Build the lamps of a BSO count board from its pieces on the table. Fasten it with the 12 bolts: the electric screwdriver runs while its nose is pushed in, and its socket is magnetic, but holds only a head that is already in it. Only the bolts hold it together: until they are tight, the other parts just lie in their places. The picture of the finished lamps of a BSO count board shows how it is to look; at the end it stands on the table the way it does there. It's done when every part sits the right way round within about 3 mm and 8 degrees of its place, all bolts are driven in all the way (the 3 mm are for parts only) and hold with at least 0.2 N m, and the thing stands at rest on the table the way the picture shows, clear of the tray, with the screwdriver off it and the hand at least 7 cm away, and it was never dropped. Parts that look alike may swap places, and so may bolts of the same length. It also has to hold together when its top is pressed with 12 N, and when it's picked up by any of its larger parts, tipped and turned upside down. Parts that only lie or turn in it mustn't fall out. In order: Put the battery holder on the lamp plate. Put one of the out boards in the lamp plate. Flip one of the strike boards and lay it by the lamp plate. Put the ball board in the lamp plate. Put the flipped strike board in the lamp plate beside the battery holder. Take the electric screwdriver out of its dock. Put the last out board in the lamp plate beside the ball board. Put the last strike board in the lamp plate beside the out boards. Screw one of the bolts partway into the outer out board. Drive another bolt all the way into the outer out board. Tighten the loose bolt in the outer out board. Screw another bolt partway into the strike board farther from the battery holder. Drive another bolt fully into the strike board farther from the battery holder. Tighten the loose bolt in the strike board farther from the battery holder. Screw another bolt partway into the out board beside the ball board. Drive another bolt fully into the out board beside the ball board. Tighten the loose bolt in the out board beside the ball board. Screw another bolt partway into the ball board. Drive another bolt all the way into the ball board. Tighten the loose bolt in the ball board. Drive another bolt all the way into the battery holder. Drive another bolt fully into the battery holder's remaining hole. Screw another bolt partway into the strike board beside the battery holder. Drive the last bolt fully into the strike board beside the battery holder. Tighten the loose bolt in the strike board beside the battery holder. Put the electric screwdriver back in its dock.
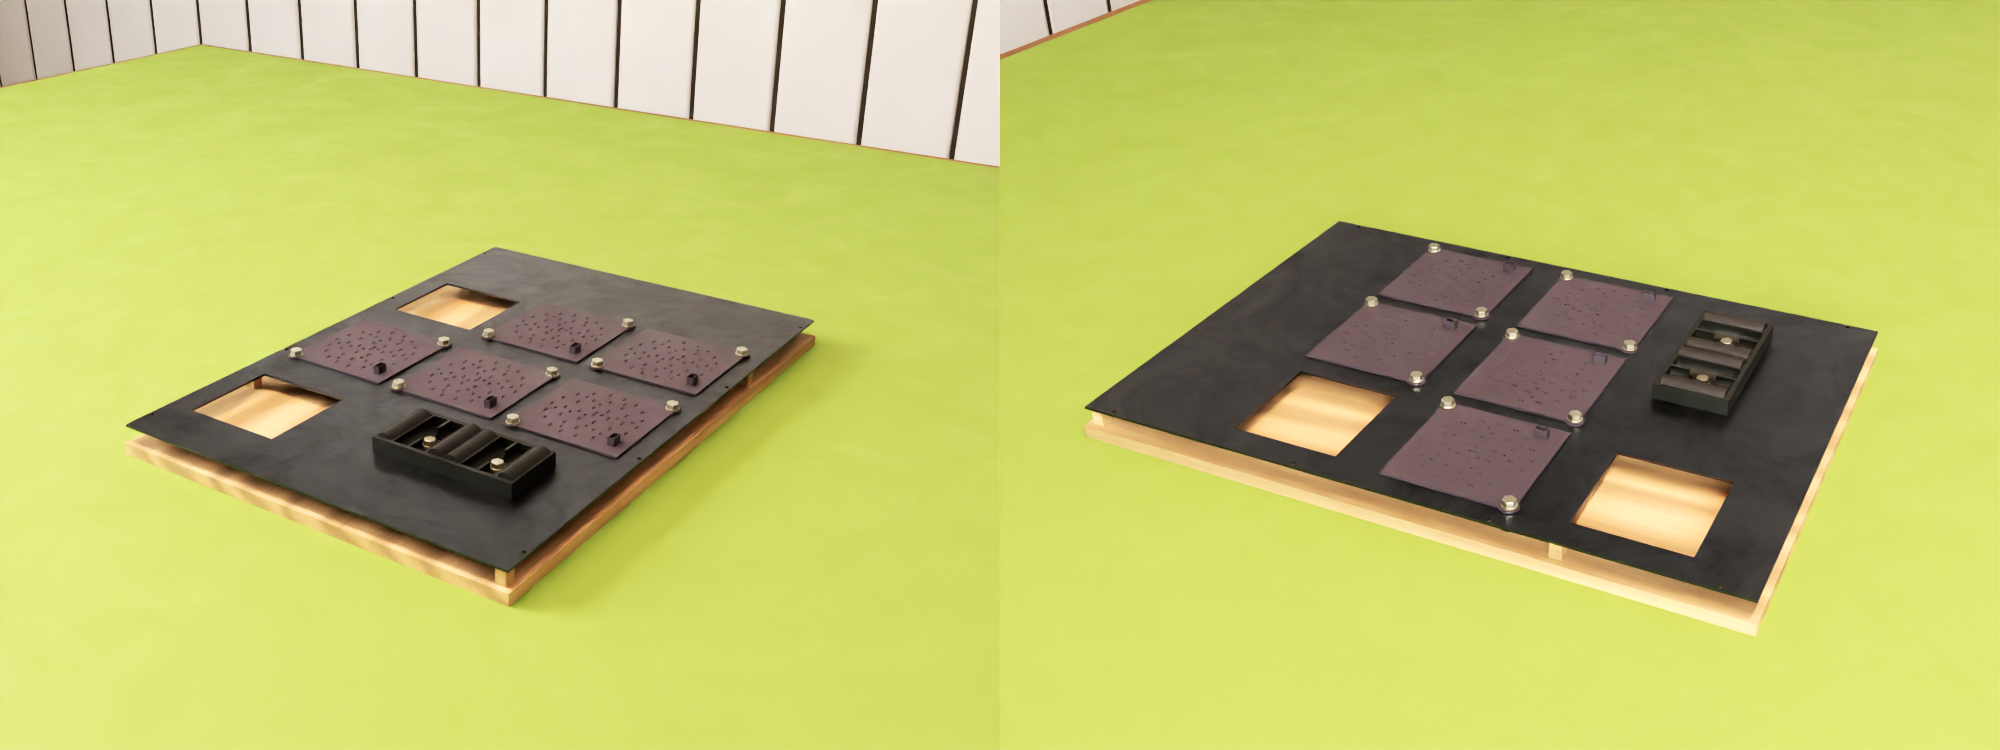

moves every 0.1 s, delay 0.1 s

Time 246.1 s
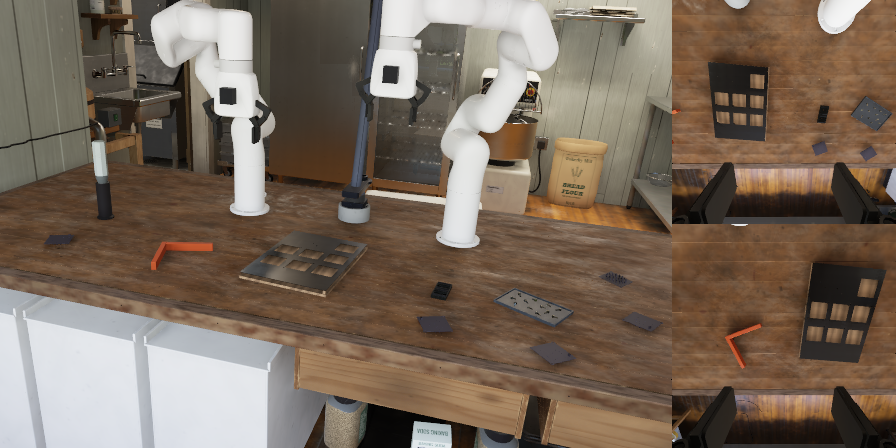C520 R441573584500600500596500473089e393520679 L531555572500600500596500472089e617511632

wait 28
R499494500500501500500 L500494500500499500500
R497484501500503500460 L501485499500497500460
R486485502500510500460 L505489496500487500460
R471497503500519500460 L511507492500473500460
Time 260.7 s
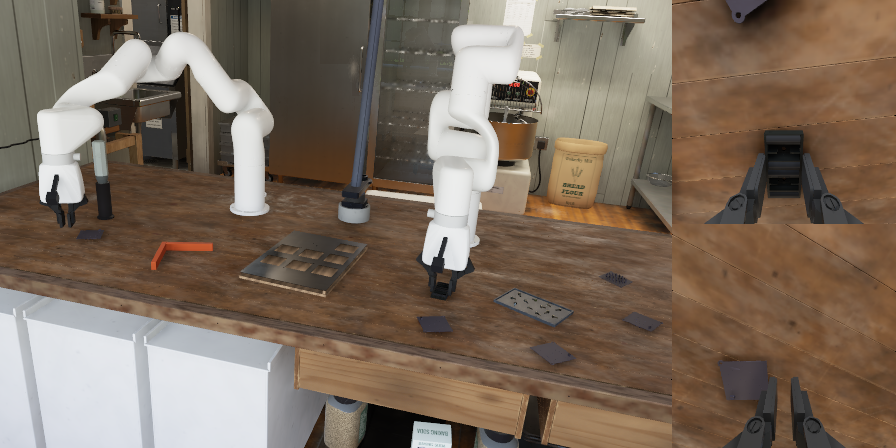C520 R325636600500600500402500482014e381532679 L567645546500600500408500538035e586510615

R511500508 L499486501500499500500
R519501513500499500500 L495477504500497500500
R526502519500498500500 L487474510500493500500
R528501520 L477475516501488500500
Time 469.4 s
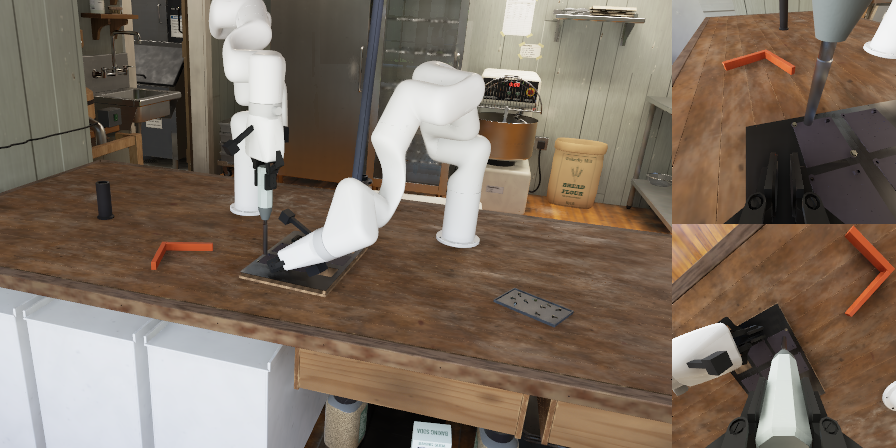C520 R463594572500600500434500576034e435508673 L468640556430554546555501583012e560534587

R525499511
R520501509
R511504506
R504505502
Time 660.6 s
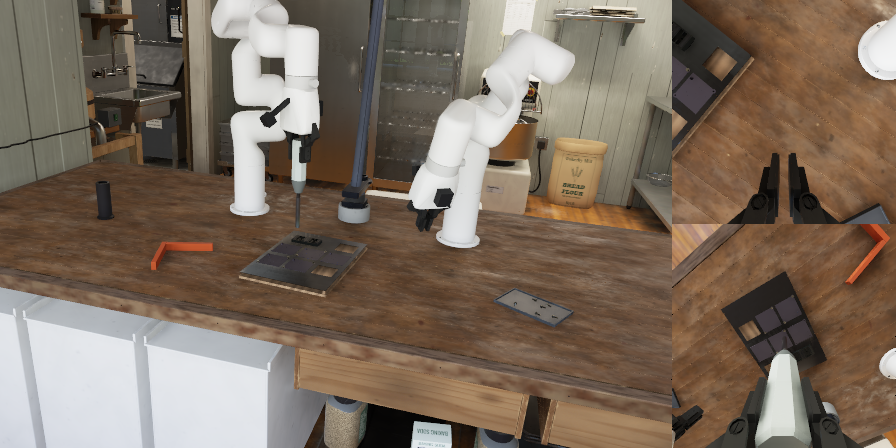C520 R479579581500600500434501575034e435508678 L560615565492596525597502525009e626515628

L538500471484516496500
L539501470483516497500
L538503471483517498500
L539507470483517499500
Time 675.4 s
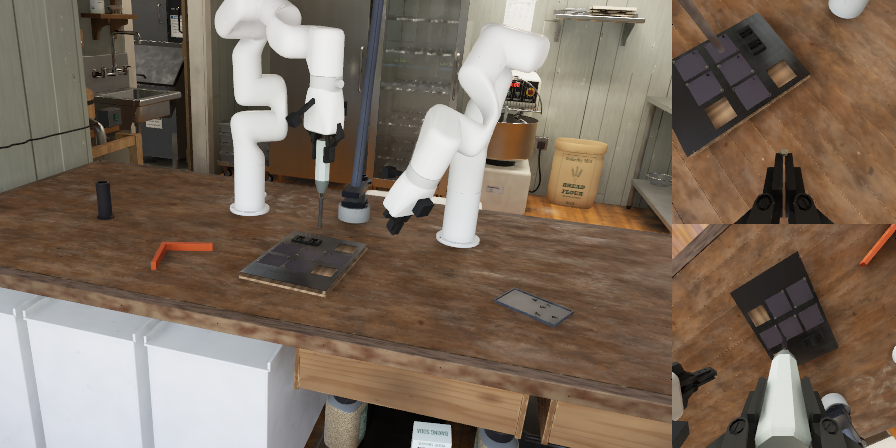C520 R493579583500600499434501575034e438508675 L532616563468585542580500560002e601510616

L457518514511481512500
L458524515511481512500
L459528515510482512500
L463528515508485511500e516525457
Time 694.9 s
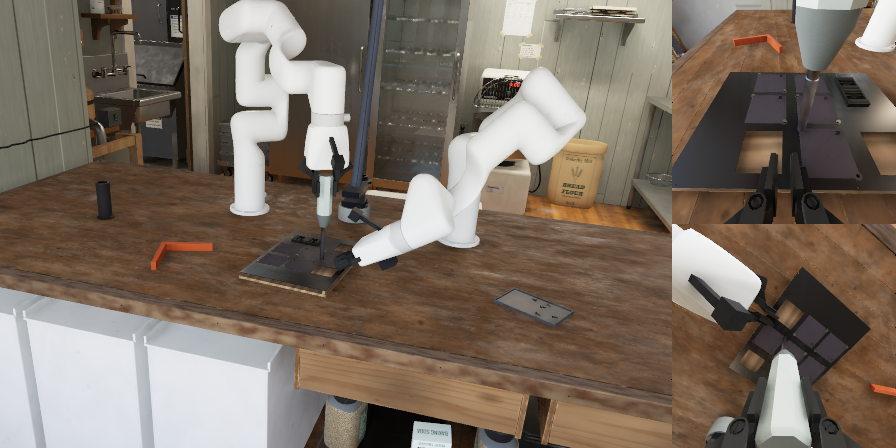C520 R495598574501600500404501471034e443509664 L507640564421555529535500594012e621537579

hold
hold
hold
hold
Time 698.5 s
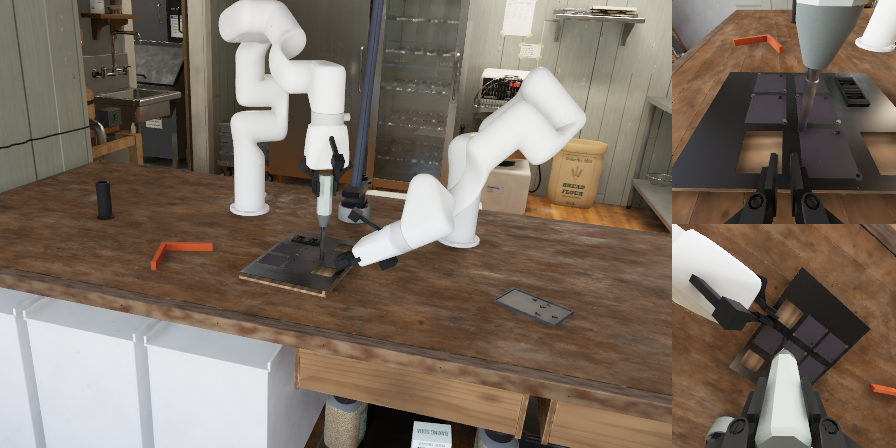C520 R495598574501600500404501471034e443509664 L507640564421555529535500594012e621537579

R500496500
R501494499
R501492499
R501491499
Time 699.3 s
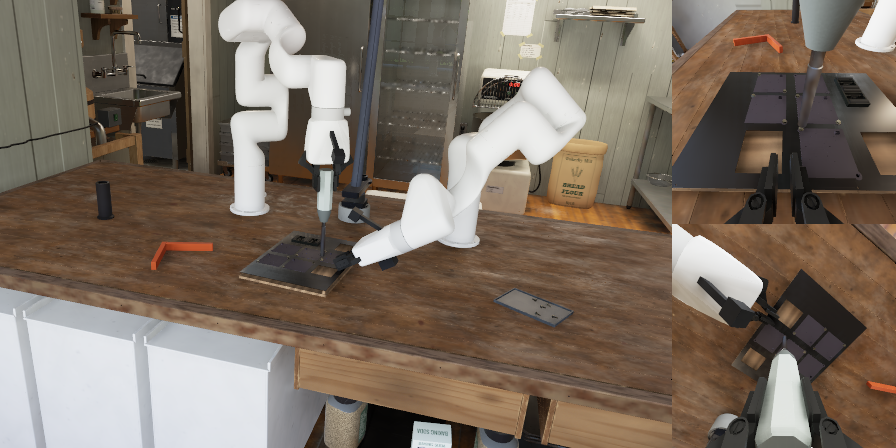C520 R495593574501600500404501471034e442509665 L508640564421555529534499594012e621536581

R500476500 L520476493499501500500e504475528
R500475500 L525473491499502499500
R500476499 L532468487500503499494
R500481499 L539468485500504498500
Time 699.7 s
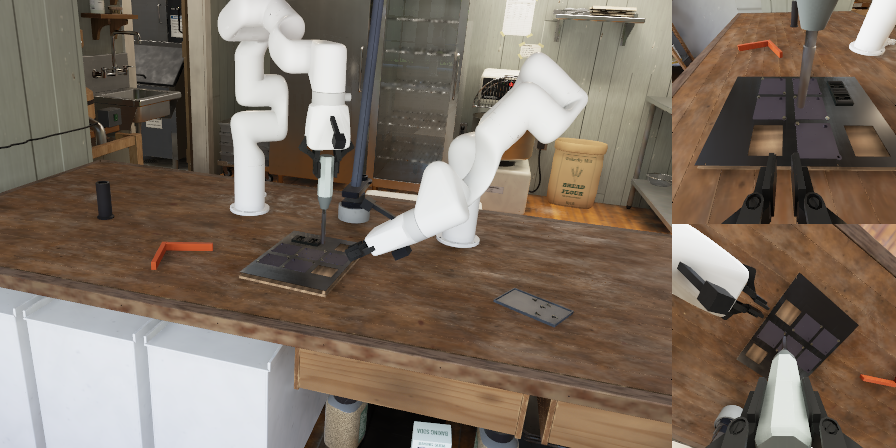C520 R495584574501600500404501471034e442509667 L517629560423556529536501593015e623524596

R500488500 L542470484499505497500e493478536
R500492500 L546473483498506495500
R500496500 L547480484498506494500
L549486482497506492500e490491516
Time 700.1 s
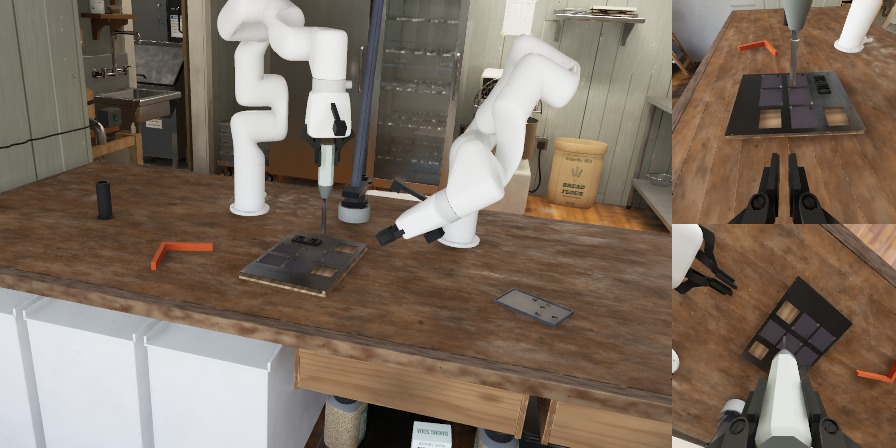C520 R495579574501600500404501471034e441509667 L536617553428562532542501591009e620516610

L551492481496507490500
L553496480494507488500e489495506
L554499480493506486500
L550499481492506485500e487495505
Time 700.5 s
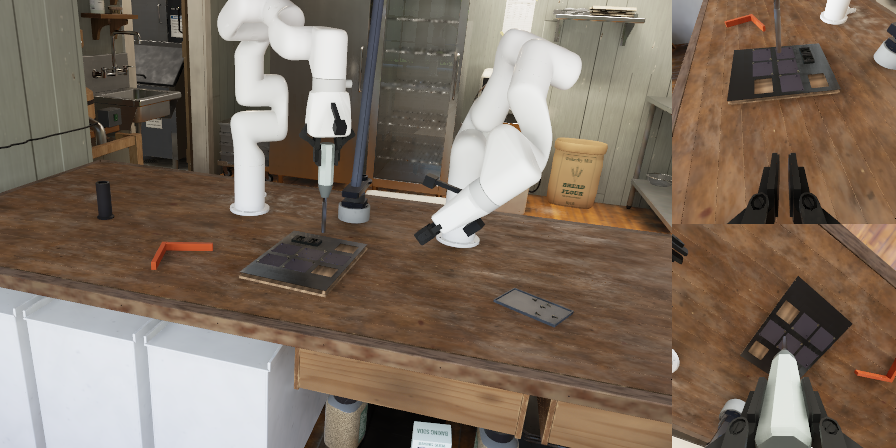C520 R495579574501600500404501471034e441509667 L558614545442575532550501587009e614513614

L548501482492505485500
L546501482490505484500e480494506
L544502483490505484500
L539503484490505484500
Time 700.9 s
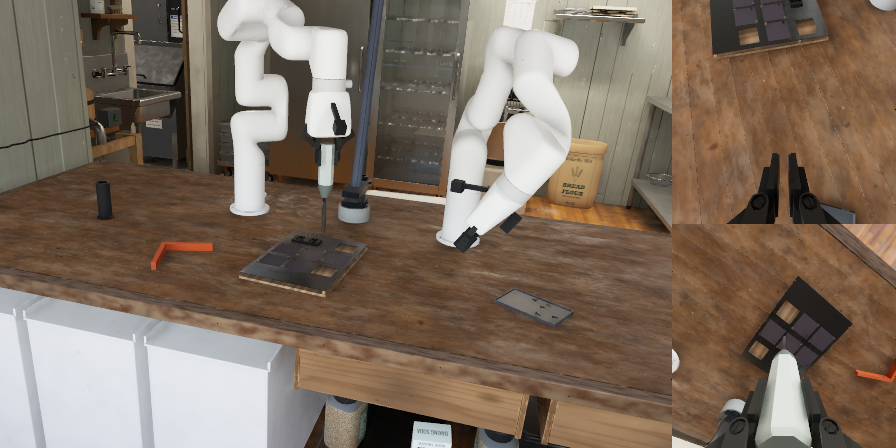C520 R495579574501600500404501471034e441509667 L579615537462589525556500583009e608511617

L539507486489504484500e474495506
L536509486489504485500
L534512486489504485500
L534514487488503485500
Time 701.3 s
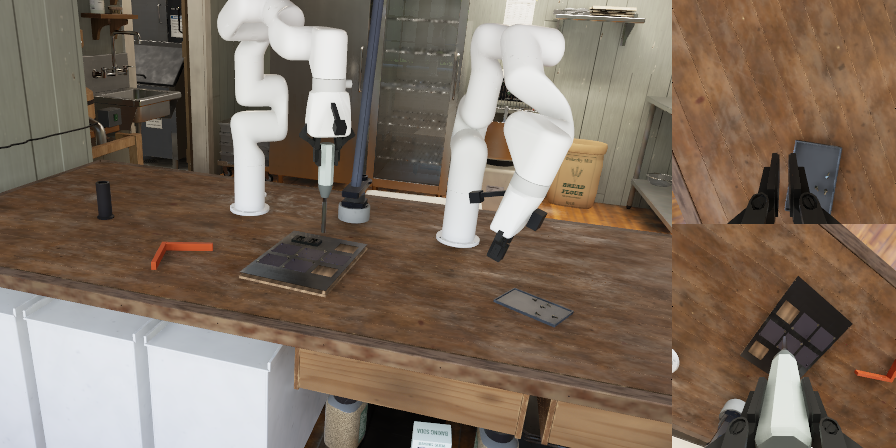C520 R495579574501600500404501471034e441509667 L595618531484598512561500580009e601509619

L531517487488504484500
L532519487487503484500
L529520488487503486500
L524522488488503486500
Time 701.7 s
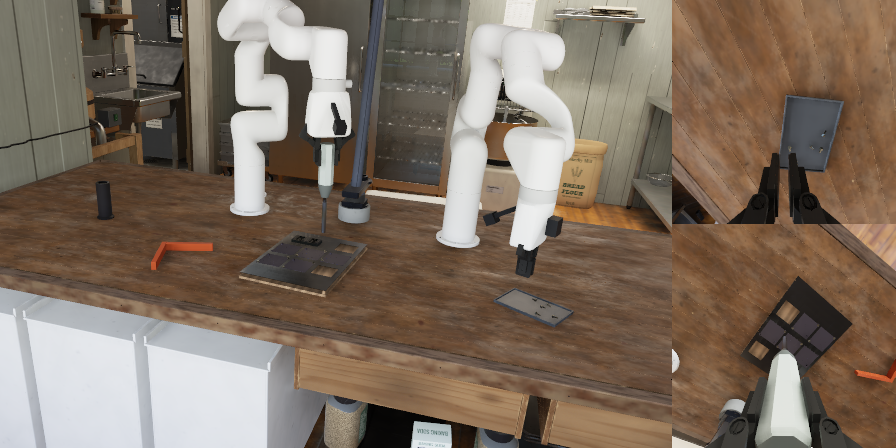C520 R495579574501600500404501471034e441509667 L609625526507600495565499576009e604510618

L523524490489502488500
L515525492491503491500
L511524495494502494500
L505521497496501496500
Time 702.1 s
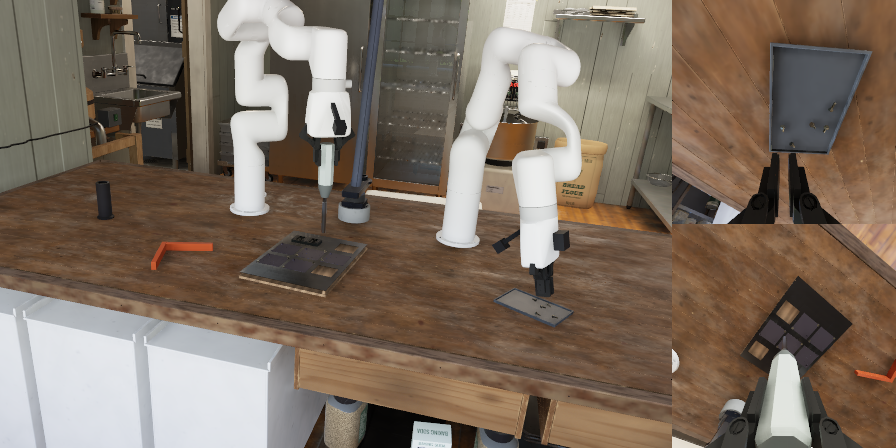C520 R495579574501600500404501471034e441509667 L618634522521596482567500574009e612512614

L502514499
L499509500e502503494
hold
hold
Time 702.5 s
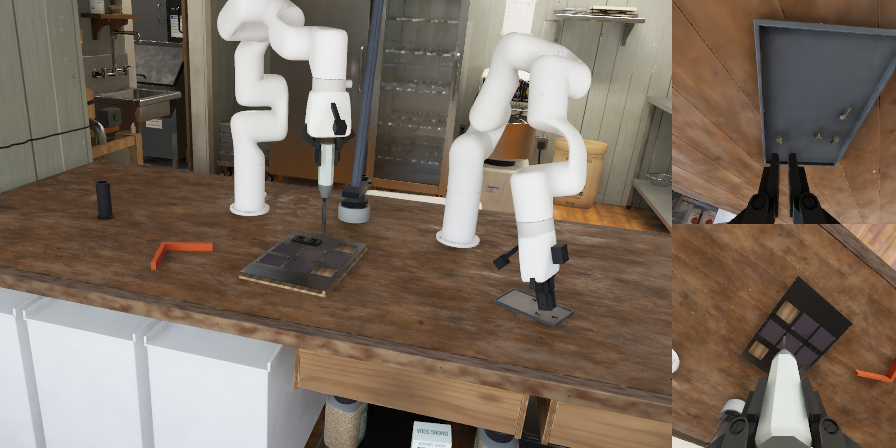C520 R495579574501600500404501471034e441509667 L619641521524595478568500574009e616515609

hold
hold
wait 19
L500501500501499501500
L500503499502496502500
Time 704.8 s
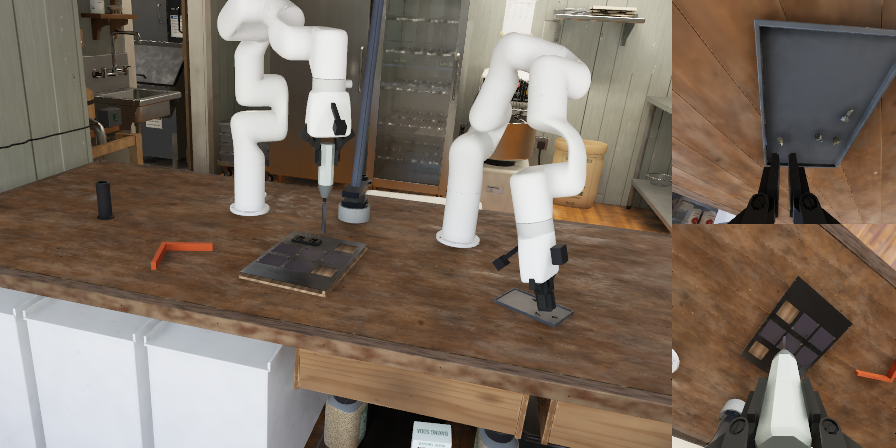C520 R495579574501600500404501471034e441509667 L619641521523595479567500574009e616515609

L500504499503494503500
L499504499503494504500
L500503499502495503500
L500502499502497502500
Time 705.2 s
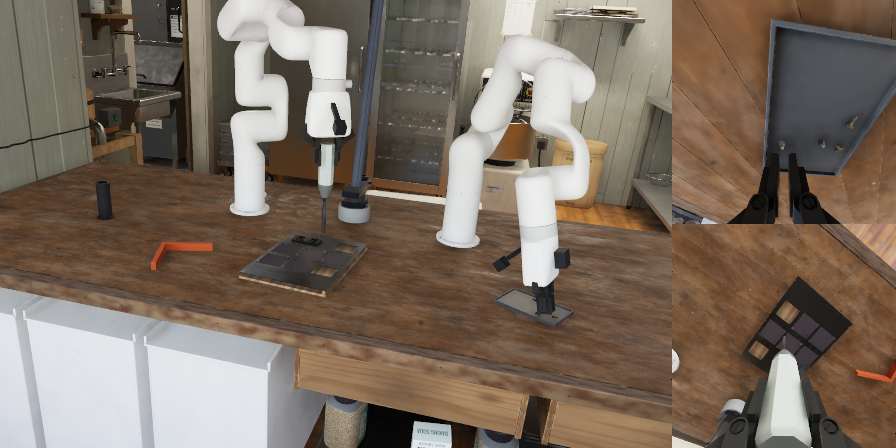C520 R495579574501600500404501471034e441509667 L619643521520597485560500580009e619517607

L500501499501499501500
L500503500
L500504501
L500503500
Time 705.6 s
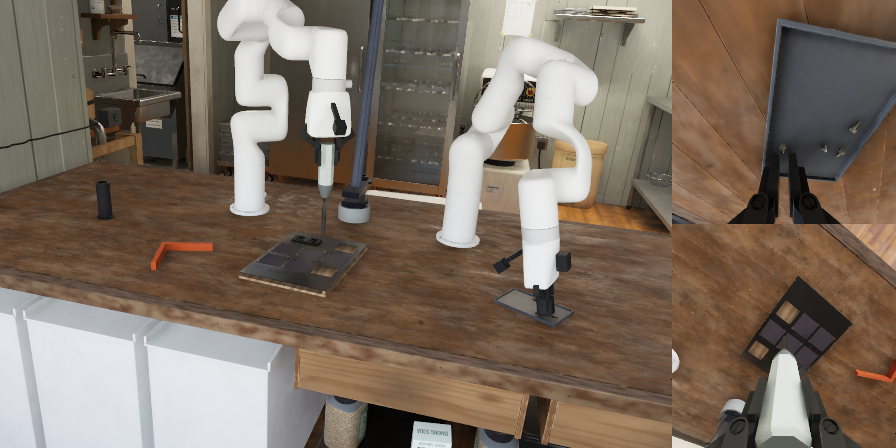C520 R495579574501600500404501471034e441509667 L619644521520597486560500580009e620518606

L500503500
L500503500
L500502500
L500500500
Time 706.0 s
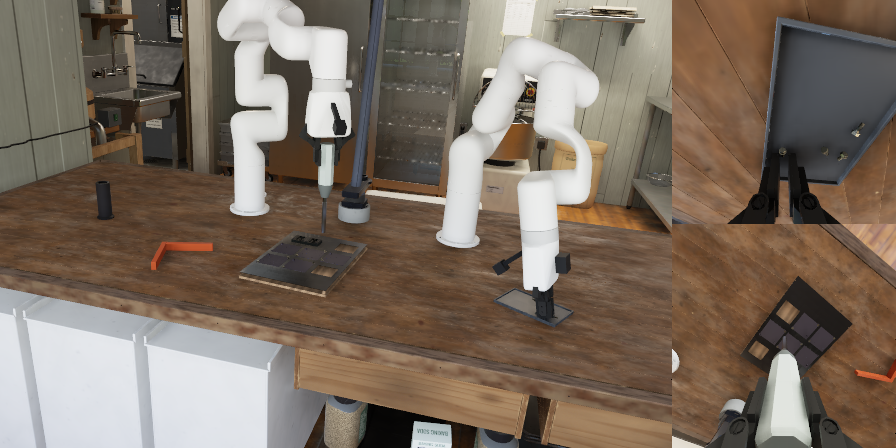C520 R495579574501600500404501471034e441509667 L619644520520597486560500580008e621518606

hold
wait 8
L500501500
L500502500
hold
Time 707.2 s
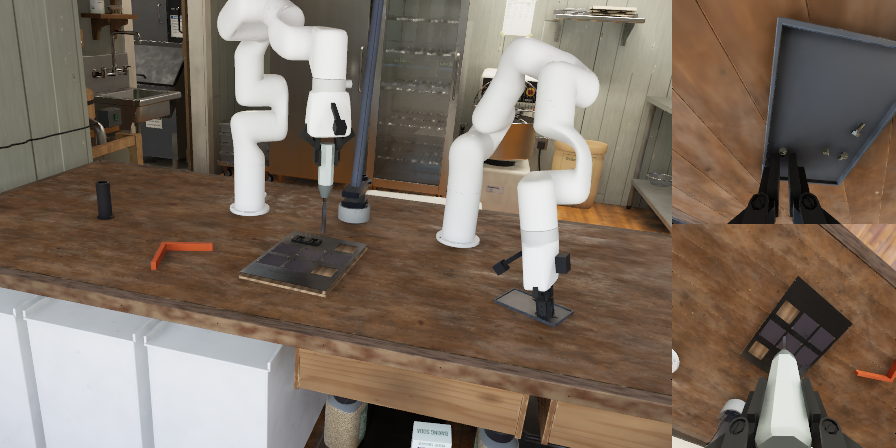C520 R495579574501600500404501471034e441509667 L619644520520597486560500580008e621518606

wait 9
L500502500500500500495
hold
hold
hold
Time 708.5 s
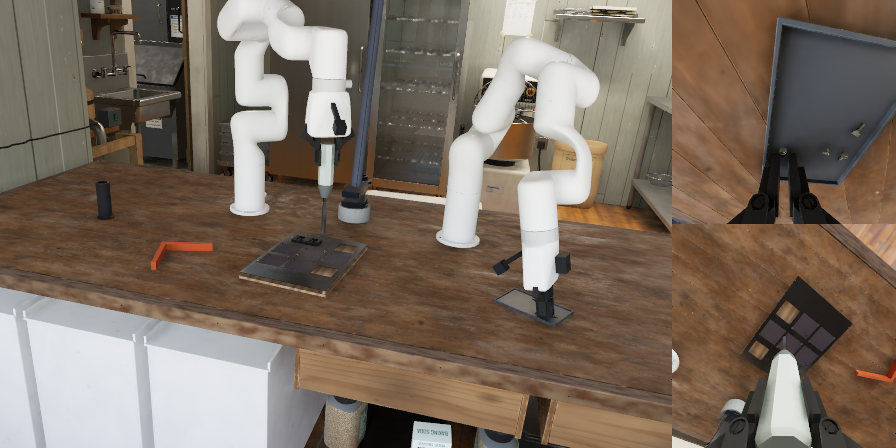C520 R495579574501600500404501471034e441509667 L619644520520597486560500580005e621518605

L500500501
hold
L501502501
hold
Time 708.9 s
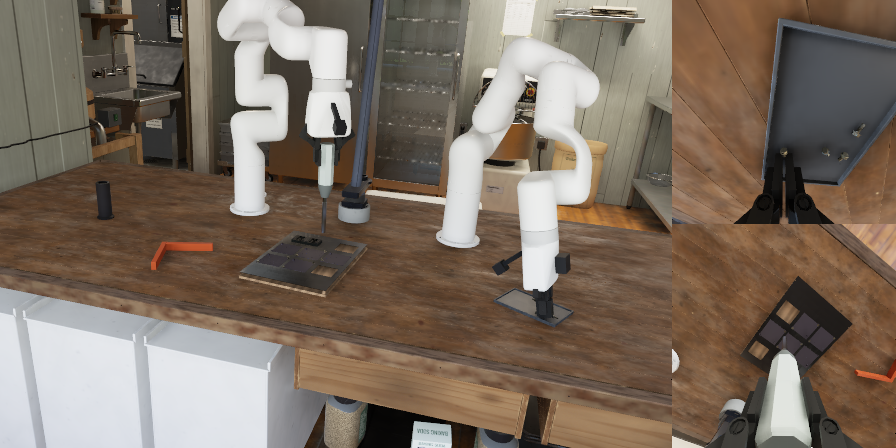C520 R495579574501600500404501471034e441509667 L619644520520597486560500580002e621518606

hold
hold
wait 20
R503499501 L500499501
R511499504 L499490501501499501500
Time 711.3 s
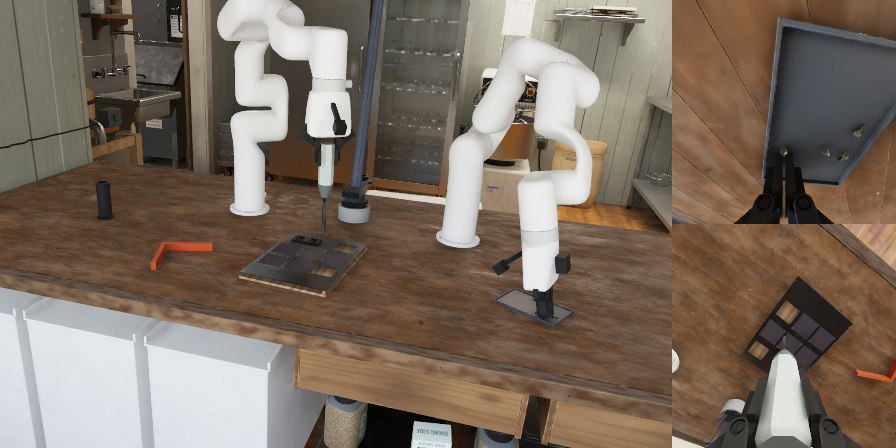C520 R495579574501600500404501471034e442509667 L619644520519597486560500580002e621518606

R521499507 L496479502502499503500
R529498508 L491471505504499506500
R530499508 L484471510507499510500
R527499509 L479469511509499513500e486490518
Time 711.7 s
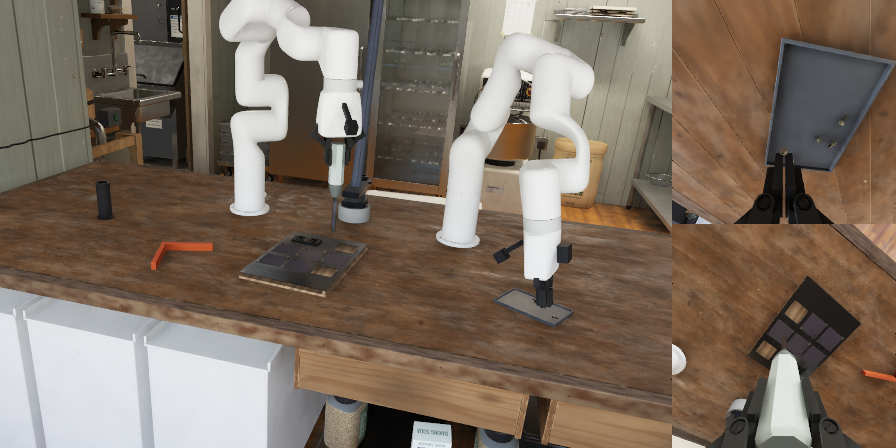C520 R505579577501600500404501471034e444509665 L616635523513599491558500581002e616514613

R519499506 L476473513510499514500
R513498503 L473475514511498515500
R509500503 L472477516511498516500
L472478515511499516500
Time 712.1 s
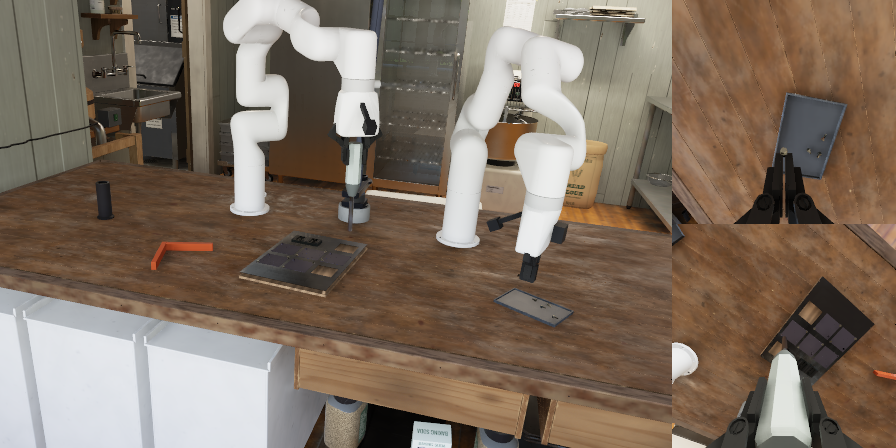C520 R513579580501600500404501471034e446510663 L605624528493600505557500582002e614512619

L471481515511499516500
L471484516511498516500
L470487517511497516500
L468491518510498516500e517507498
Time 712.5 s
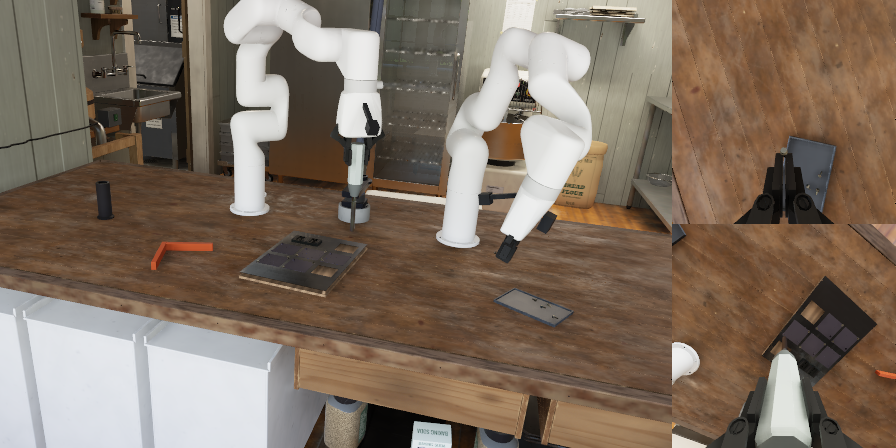C520 R513579580501600500404501471034e446510663 L593616535470593519554500584002e621514620

L467494518510498516500
L464497520510498516500
L464499520510497515500
L459500522510497516500
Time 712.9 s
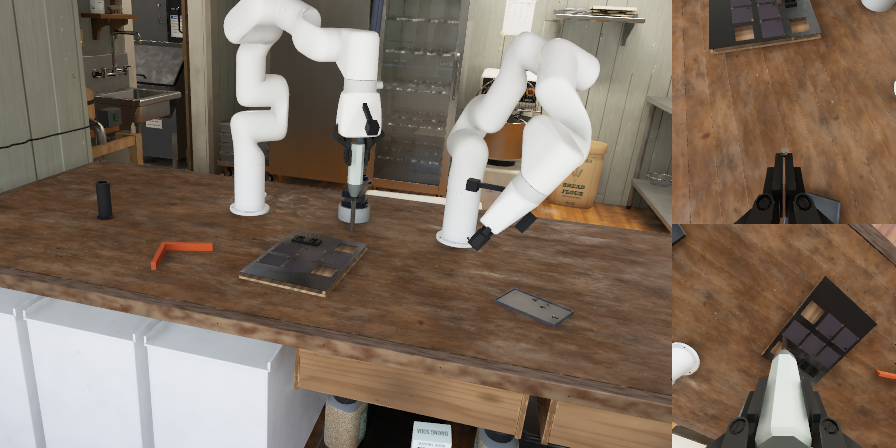C520 R513579580501600500404501471034e446510663 L578614543449581530552500586002e629518619

L456500524509497516500e517511496
L455499525508497515500
L453500526507497514500
L454506526506496512500
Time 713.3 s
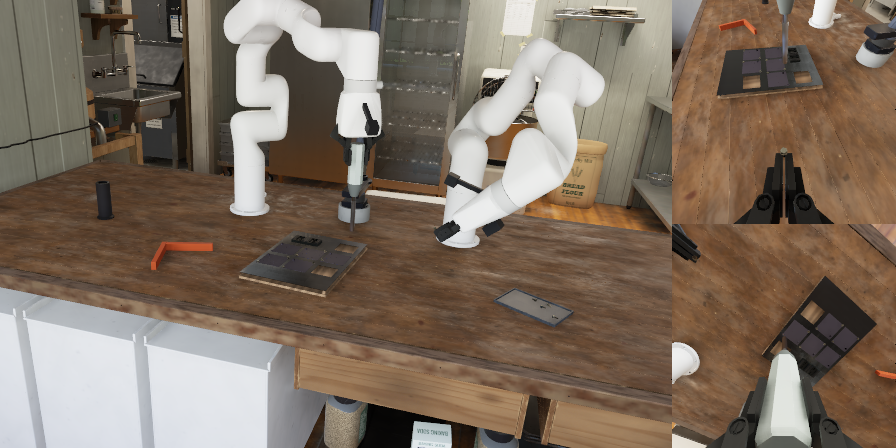C520 R513579580501600500404501471034e446510663 L559614554432563537548500588002e636523617

L456512524504496510500e510510489
L457519524503496508500
L460524523502496505500
L462529522502497504500
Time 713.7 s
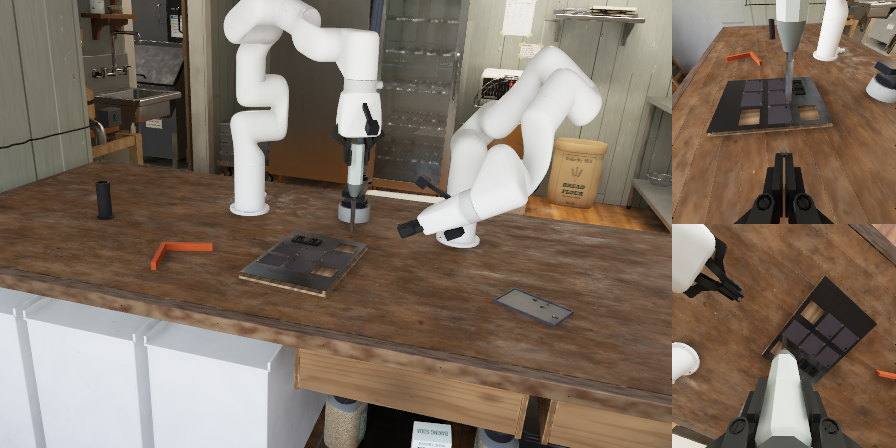C520 R513579580501600500404501471034e446510663 L539620564422550538543500590002e640528609

L466529519501497503500
L471524515
L473518514499498500500
L478511510
